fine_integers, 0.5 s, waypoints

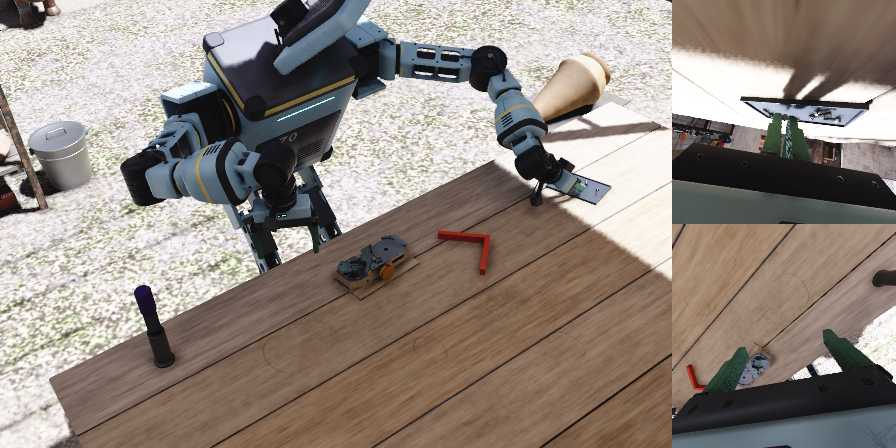R 556 -301 267, -1 0 -100, -51 -86 0, 104. L 585 571 29, 12 76 -64, -99 16 0, 8. Base. Camera 1666 -848 1288, -67 41 -62, 57 82 -8
55623,-30144,26721,30295,-8243,-74,10366,58466,57110,2902,-15409,18077,7236,820,0,0,0

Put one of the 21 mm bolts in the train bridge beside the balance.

55605,-30152,26734,30290,-8241,-69,10365,57395,49111,6460,-16743,18905,5499,0,-1,-2,0
